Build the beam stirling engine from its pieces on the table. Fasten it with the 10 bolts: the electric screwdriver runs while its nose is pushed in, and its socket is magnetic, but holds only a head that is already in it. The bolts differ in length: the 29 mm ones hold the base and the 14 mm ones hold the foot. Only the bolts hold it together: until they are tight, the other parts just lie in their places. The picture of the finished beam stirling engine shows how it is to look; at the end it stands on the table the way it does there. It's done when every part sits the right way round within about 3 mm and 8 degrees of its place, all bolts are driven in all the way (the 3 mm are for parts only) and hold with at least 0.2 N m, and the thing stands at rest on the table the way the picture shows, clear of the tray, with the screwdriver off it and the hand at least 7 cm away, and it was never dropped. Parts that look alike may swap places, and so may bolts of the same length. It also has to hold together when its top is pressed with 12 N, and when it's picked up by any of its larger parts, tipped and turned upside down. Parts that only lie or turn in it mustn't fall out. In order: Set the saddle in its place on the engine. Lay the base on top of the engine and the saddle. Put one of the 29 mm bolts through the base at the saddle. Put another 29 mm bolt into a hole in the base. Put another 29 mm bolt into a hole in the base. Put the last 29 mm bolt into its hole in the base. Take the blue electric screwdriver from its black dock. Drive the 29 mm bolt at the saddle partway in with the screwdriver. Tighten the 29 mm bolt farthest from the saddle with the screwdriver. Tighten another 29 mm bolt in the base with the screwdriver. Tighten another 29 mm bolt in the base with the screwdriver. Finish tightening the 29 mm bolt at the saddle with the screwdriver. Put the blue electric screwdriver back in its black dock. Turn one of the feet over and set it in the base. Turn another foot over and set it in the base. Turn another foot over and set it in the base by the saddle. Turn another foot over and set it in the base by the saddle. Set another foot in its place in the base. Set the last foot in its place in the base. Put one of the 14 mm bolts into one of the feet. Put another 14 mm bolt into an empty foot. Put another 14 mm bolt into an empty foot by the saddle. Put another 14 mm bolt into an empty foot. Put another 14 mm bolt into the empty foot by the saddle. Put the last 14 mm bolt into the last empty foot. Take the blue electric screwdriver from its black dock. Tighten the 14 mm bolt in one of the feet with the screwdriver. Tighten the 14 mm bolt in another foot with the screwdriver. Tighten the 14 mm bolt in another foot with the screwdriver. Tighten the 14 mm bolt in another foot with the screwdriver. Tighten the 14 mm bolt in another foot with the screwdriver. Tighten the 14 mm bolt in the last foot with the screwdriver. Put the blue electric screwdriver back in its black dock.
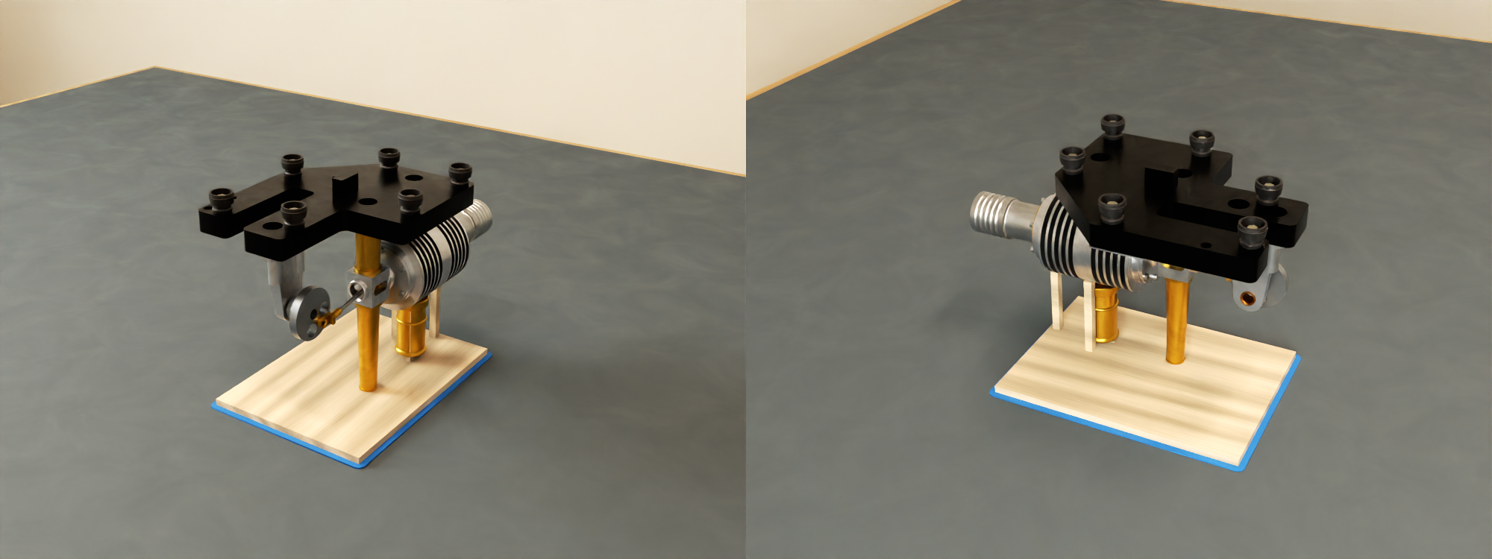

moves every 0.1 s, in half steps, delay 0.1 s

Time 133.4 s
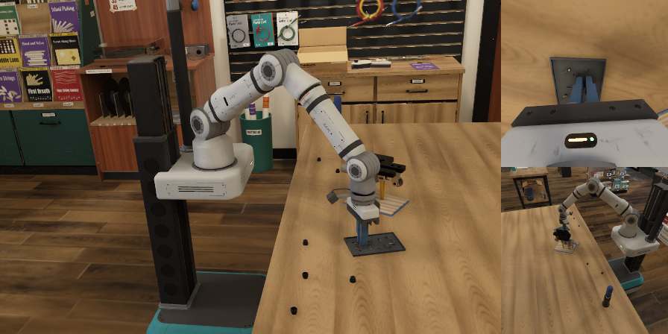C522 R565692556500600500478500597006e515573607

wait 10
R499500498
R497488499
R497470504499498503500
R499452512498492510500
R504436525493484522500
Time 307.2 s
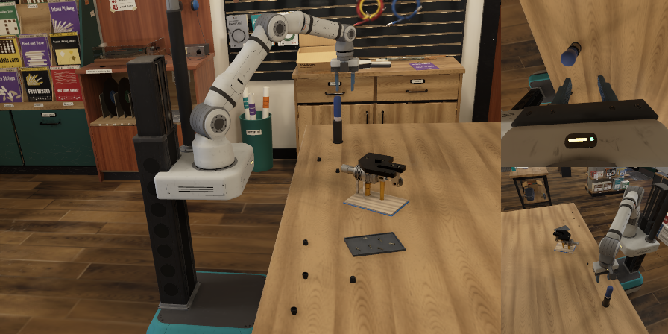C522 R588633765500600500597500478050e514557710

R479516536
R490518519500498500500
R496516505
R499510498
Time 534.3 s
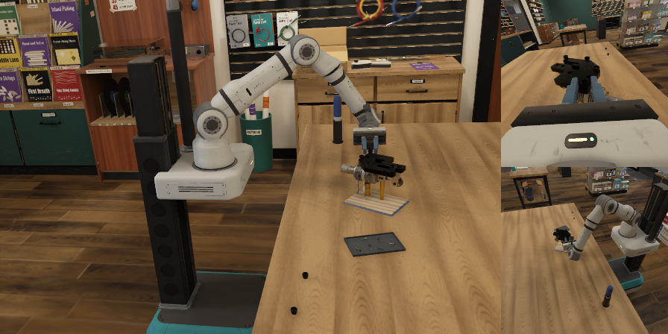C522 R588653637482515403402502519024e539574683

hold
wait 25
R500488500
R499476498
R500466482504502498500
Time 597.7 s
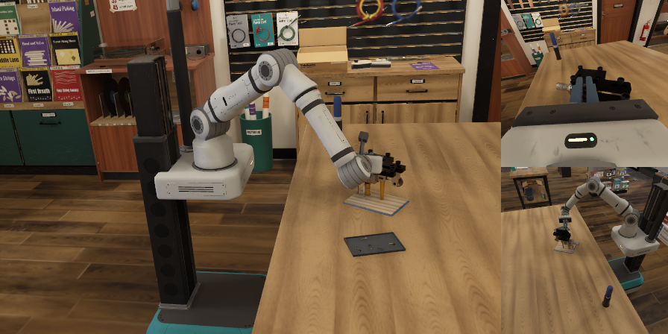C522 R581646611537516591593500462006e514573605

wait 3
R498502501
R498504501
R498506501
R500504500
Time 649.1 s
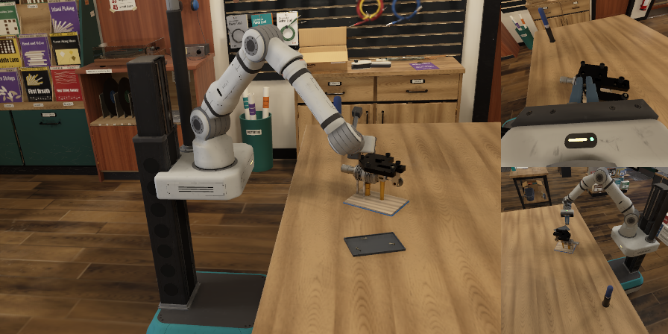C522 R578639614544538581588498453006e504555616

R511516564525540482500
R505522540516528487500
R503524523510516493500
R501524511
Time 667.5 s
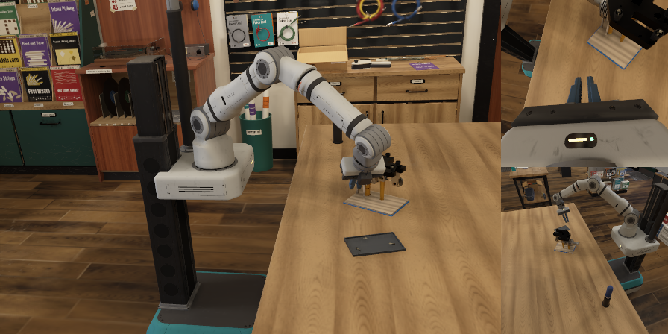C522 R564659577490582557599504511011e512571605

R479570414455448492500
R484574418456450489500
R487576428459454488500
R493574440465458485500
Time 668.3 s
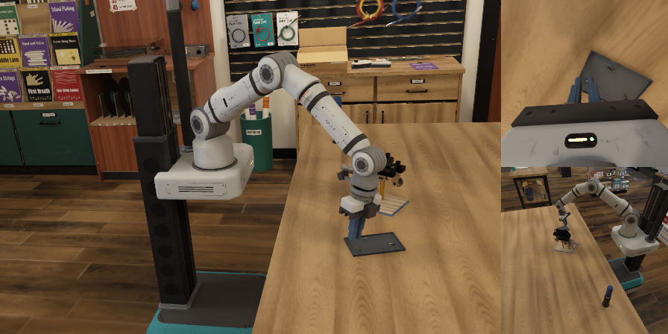C522 R558685551485599504581510558011e514575604

R500518500
hold
hold
R501500502
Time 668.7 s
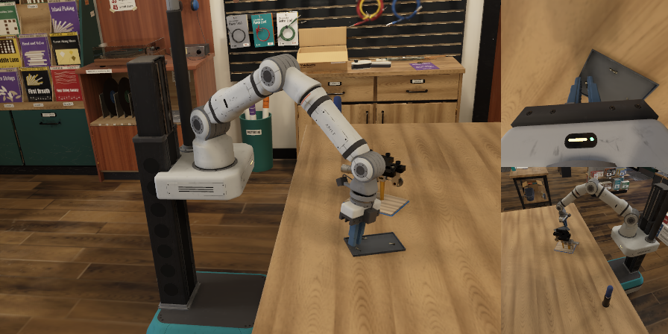C522 R558688551486599503580510560011e515576604

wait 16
R500502500
R500504500
R500504500
R500504500
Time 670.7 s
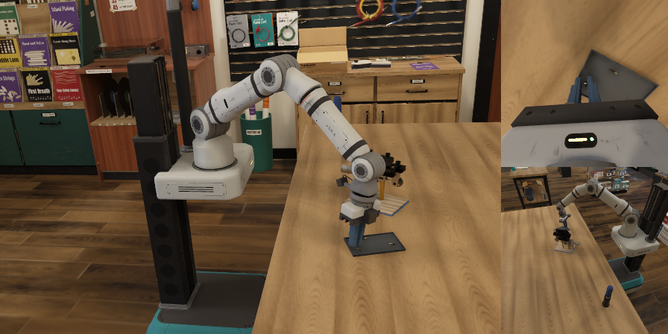C522 R558689551486599503580510560011e515576604

R500506500
R500506500
R502506499
R502504499
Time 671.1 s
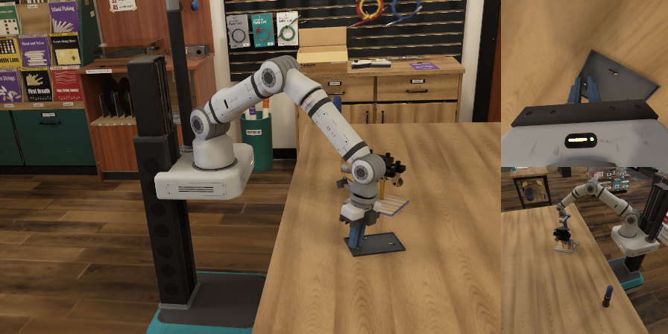C522 R559690551486599503580510560011e515577603

R500504500
R500504500
R500506500
R500506500
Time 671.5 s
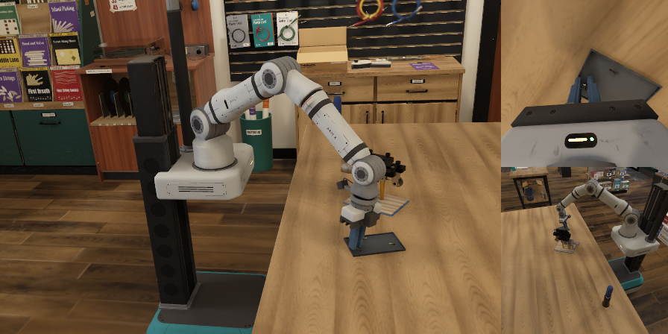C522 R559691551486599503580510560011e516578603

R500506500
hold
R500506500
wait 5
R500506500500500500489
hold
hold
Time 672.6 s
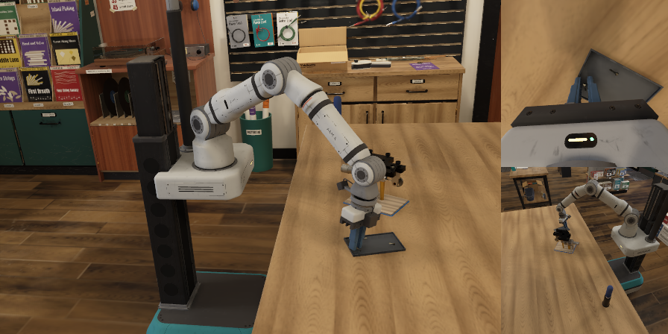C522 R559692551486599502580510560011e516578603

hold
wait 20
R500504500
R500494500
R499482503
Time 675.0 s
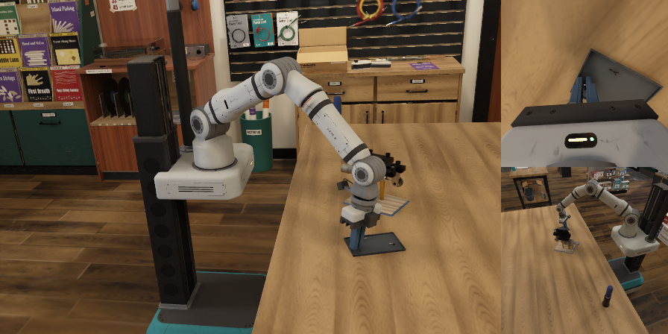C522 R559692551486599502580510560006e516578603

R502462508504490503500
R505448518511480508500
R511436530517464516500
R515426542523452522500
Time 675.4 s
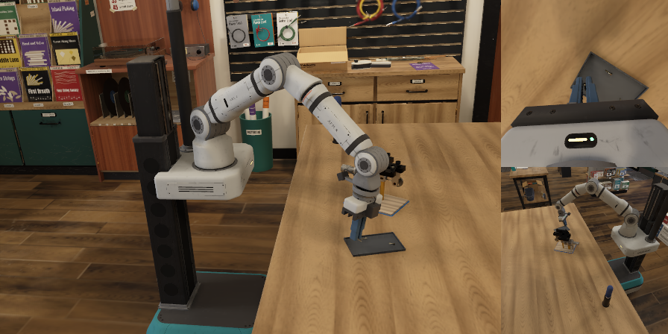C522 R559684553482598506573510567006e515576605

R517420550523444526500
R517422554522444529500
R518426556519444531500
R522430558515444533500
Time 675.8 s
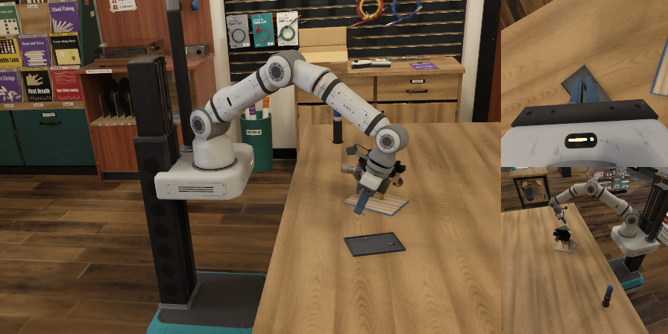C522 R563667563461592509540508591006e520575611

R524438562512444535500
R526444566508444536500
R529446566504444537500
R530446565499444537500
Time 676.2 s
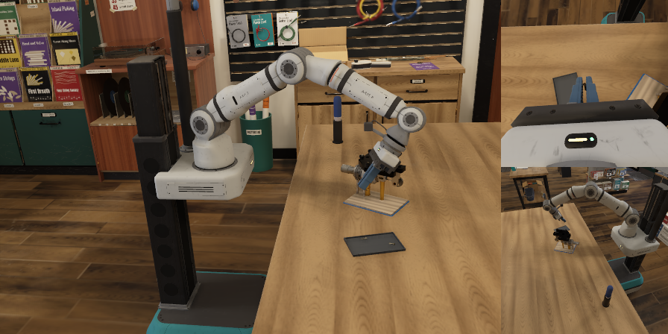C522 R568655575439579495499505600006e528575621

R534452568496444536500
R538458571492444536500
R543466572488444533500
R545470571486444533500
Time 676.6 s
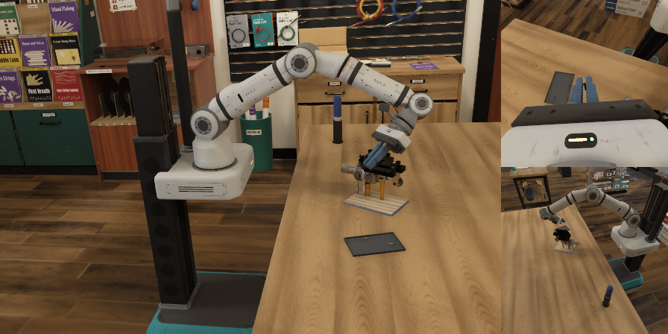C522 R575645589429561465459504591006e535574636

R545478571482444530500
R544484574478444527500
R545488576475446525500
R548490577474446523500
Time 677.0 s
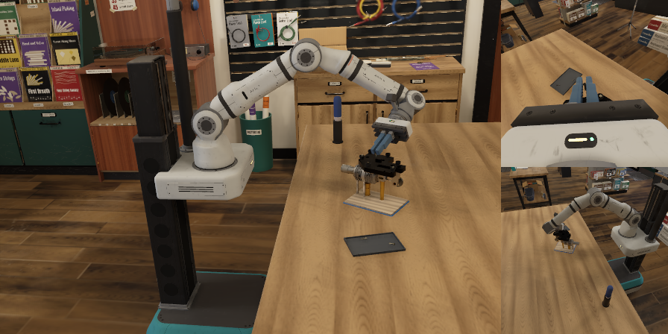C522 R584640604439540432426503567006e539573654

R551496575472446520500
R550502573471448518500
R545510564473452512500
R538516555475460509500
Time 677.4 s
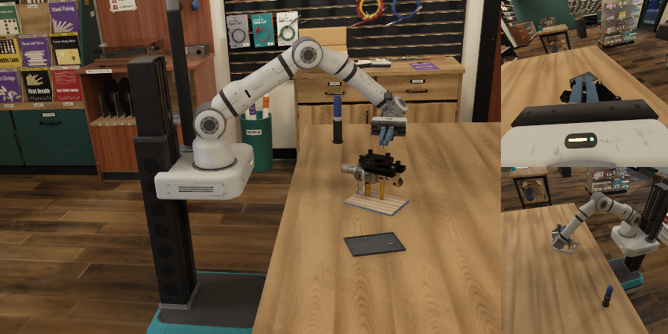C522 R595640620466516408406501535006e541574669

R524518537484472504500
R514522522490484503500
R506522508
R502520504
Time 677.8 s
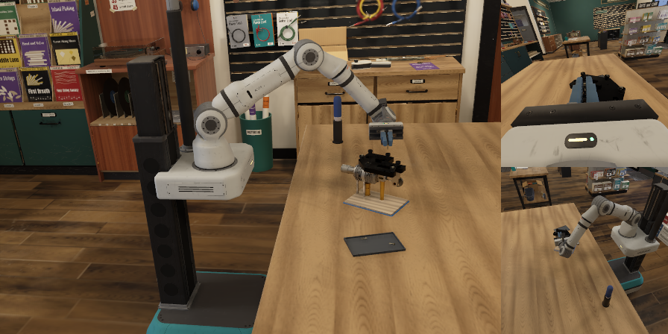C522 R600644626483505402402501518006e542578677

R500510500
hold
hold
R500500500
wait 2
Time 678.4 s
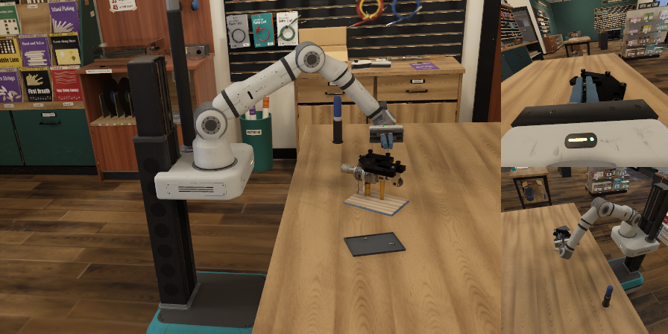C522 R600646627482505402402501518006e543580677

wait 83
R500502500
R500506500
R498508501
R499508503
hold
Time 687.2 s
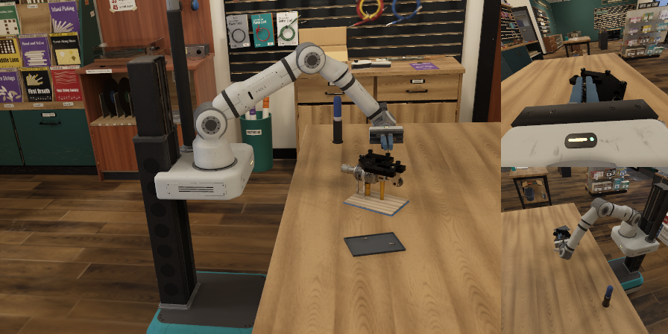C522 R600647627482505402402501518006e544580677

hold
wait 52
R500500500
R500502500
R499504498
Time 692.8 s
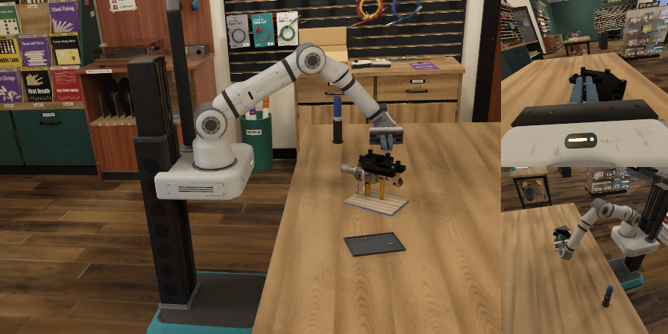C522 R600648627482505402402501518006e544581677

R499504498
R500504500
R500504500
R498504501
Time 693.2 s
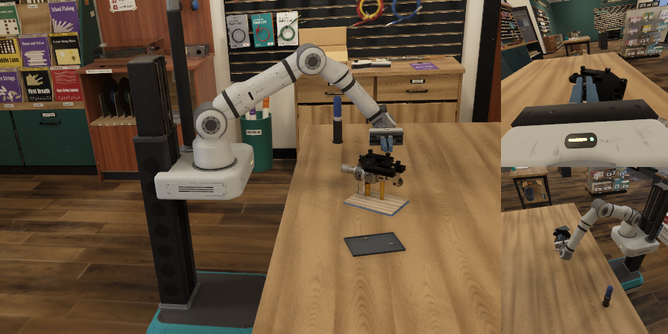C522 R600649627482505402402501518006e544581677

hold
R500502500
R500504500
hold
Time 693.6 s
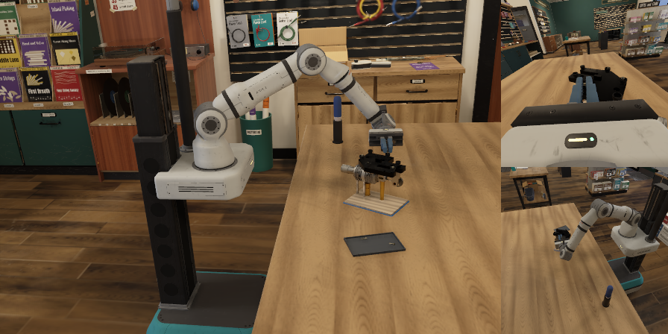C522 R600649627482505402402501518006e545582677

hold
hold
hold
hold
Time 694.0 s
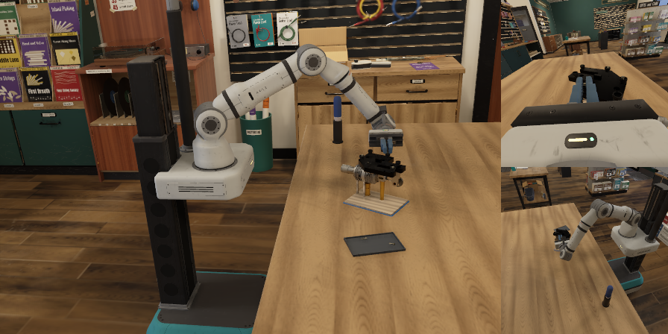C522 R600650627482505402402501518006e545582677

hold
R500500500500498500514
hold
R500500500500500500500
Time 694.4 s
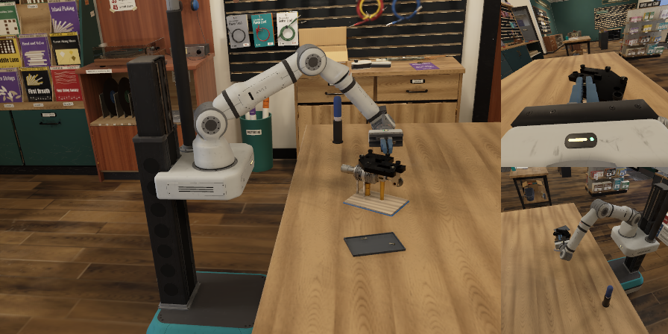C522 R600650627483505402401501517009e545582677

hold
hold
hold
hold
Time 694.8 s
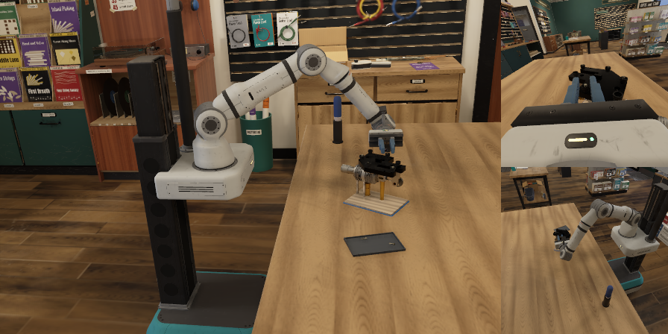C522 R600650627483505402402501517020e545582677

hold
hold
hold
hold
